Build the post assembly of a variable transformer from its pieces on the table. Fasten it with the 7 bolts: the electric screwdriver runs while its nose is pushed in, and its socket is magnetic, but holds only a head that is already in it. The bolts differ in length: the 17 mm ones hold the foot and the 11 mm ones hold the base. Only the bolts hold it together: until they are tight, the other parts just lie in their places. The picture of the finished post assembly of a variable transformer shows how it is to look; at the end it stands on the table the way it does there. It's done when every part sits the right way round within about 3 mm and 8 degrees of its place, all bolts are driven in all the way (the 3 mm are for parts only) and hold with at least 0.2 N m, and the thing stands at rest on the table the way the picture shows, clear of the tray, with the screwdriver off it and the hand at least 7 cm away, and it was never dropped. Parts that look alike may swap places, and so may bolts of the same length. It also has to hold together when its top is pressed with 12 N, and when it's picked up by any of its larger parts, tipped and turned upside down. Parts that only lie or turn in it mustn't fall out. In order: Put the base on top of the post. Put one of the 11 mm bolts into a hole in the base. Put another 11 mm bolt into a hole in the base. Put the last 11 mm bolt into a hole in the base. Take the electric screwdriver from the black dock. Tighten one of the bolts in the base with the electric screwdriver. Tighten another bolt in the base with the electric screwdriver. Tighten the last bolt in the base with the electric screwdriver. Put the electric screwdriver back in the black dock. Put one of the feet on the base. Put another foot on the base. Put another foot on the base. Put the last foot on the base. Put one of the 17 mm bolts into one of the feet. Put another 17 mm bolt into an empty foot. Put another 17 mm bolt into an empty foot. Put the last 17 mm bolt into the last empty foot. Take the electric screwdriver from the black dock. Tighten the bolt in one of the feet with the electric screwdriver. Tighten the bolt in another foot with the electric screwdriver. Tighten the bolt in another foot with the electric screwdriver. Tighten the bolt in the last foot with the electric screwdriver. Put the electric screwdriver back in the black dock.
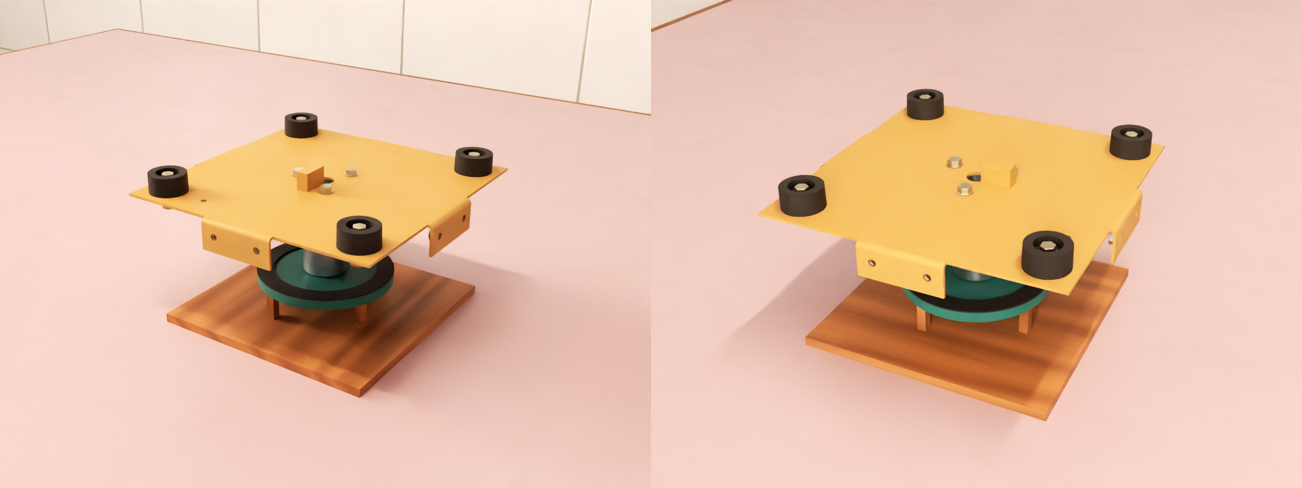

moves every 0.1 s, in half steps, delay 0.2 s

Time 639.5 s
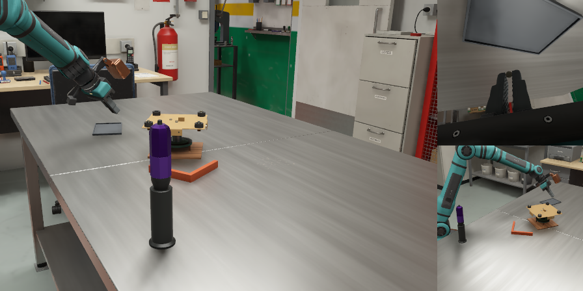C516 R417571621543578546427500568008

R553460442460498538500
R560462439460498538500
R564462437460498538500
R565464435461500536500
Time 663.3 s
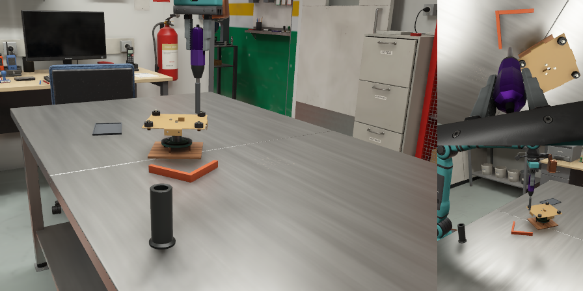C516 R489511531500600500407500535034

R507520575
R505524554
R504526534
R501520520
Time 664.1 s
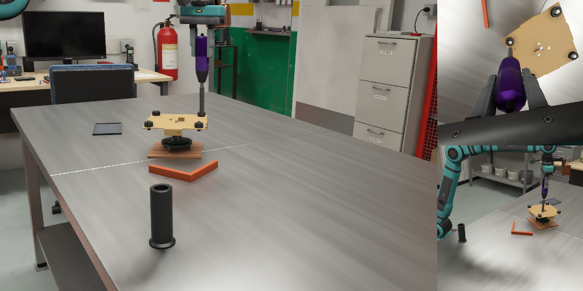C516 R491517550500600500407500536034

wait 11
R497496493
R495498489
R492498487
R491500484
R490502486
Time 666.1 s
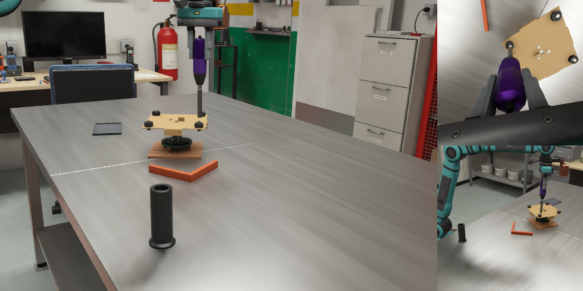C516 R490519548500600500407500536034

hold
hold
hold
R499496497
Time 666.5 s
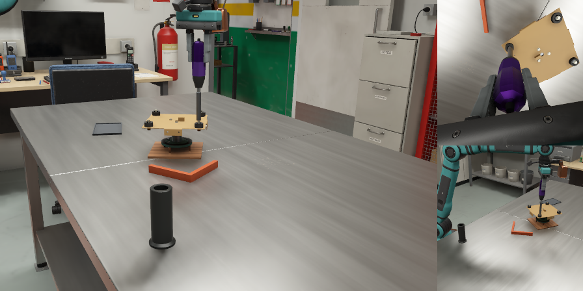C516 R489520547500600500407500536034

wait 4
R499496497
R498498496
R498500496
R498502496
hold
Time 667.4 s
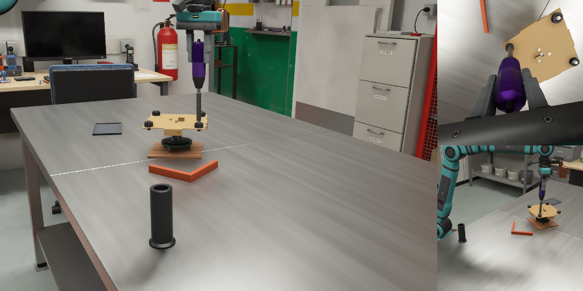C516 R489521547500600500407500536034

R499500497
R501498498
hold
R501496496
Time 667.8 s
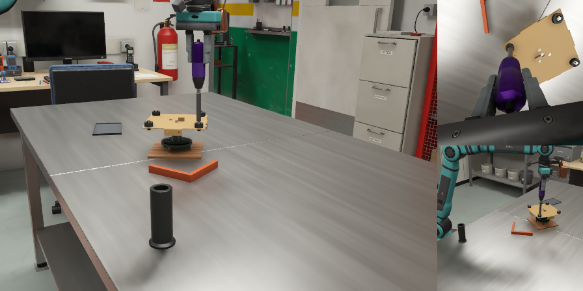C516 R489521547500600500407500536034

R501496496
R502496494
R502496494
hold
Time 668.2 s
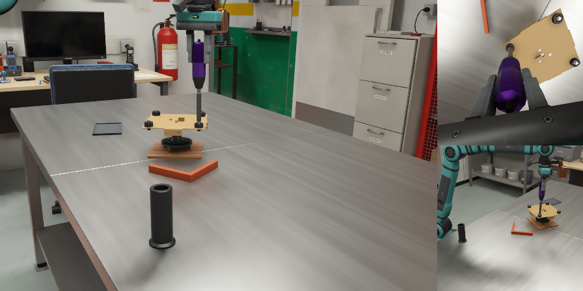C516 R489521547500600500407500536034

R501496496
hold
hold
hold
hold
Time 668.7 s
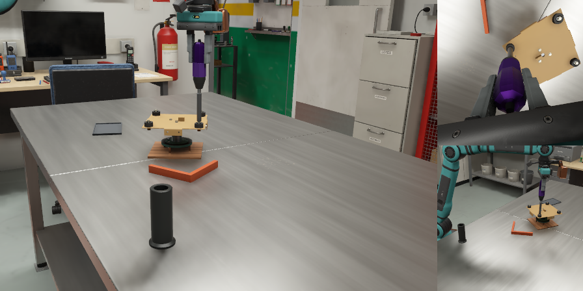C516 R490521546500600500407500536034

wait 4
R499500497
R499504497
R499506497
R499508497
hold
hold
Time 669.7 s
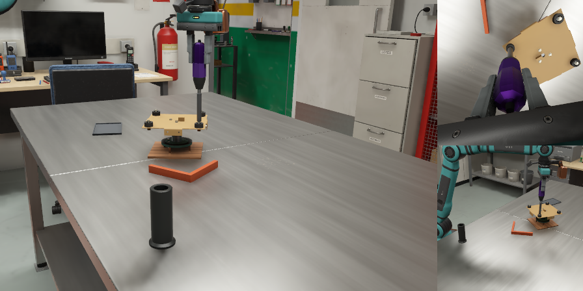C516 R490521546500600500407500536034

R499502497
R499504497
hold
R499506497
hold
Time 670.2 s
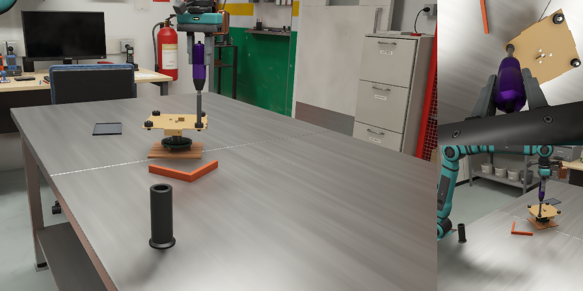C516 R490522546500600500407500536034

hold
R499504497
R499506497
hold
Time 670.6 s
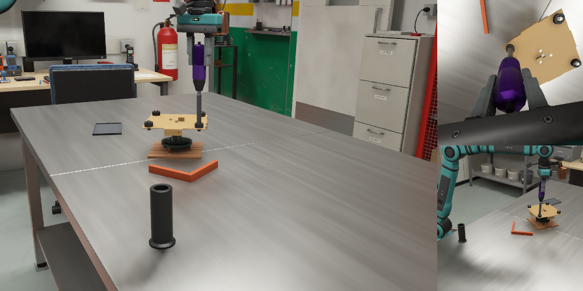C516 R490522546500600500407500536034

hold
hold
R499504497
R499506497
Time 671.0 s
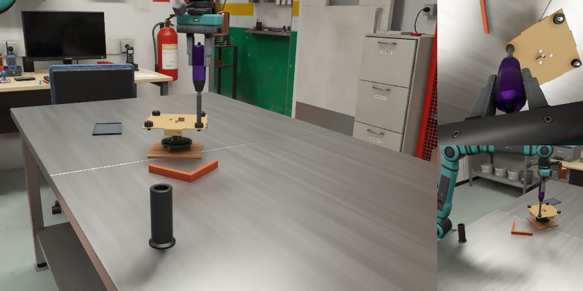C516 R490523546500600500407500535034

hold
hold
hold
hold
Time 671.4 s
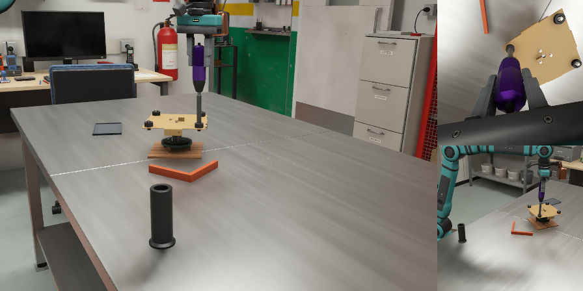C516 R490523546500600500407500535034

R501506498
hold
hold
hold
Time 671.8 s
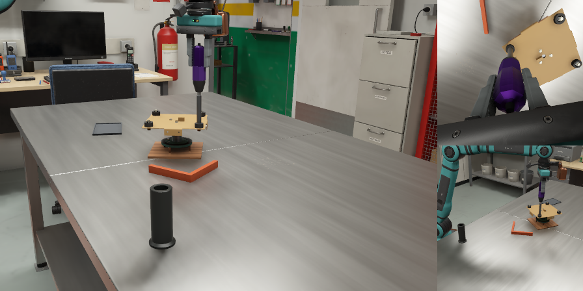C516 R490523546500600500407500535034

R499504497
hold
R499506497
hold
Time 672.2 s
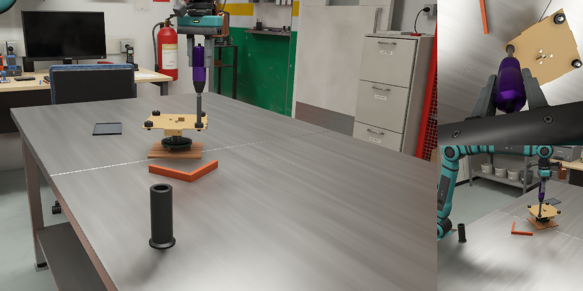C516 R490523546500600500407500535034

hold
hold
hold
R499506497
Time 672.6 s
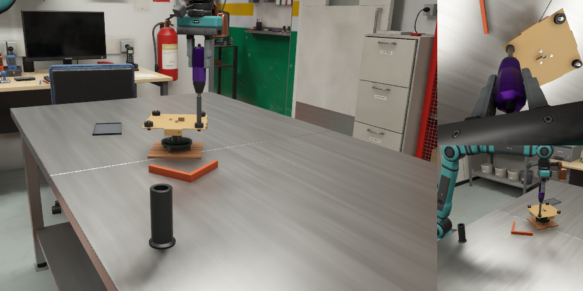C516 R490524546500600500407500535034

hold
hold
hold
hold
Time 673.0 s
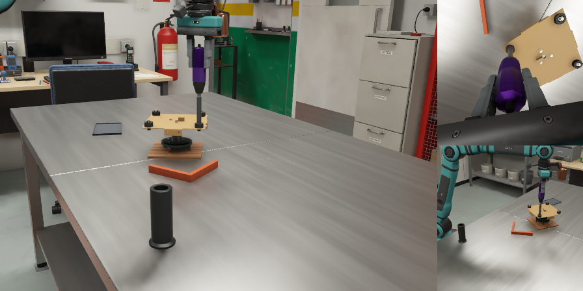C516 R490524546500600500407500535034

R499506497
hold
hold
hold
